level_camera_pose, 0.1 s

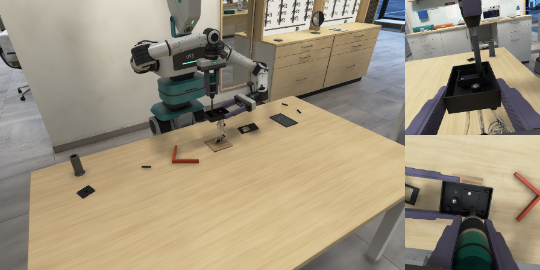R 31 483 1164, 0 100 0, -88 0 -48, 34. L 83 599 1173, -86 17 -47, -48 0 88, 75. Base. Camera 784, -2 53 85, 100 3 0
R508621541500600500412500452034 L521650543414517453452500588075 B500500500

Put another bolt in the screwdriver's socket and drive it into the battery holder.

R508621541500600500412500452000 L521651543414517452452500588065
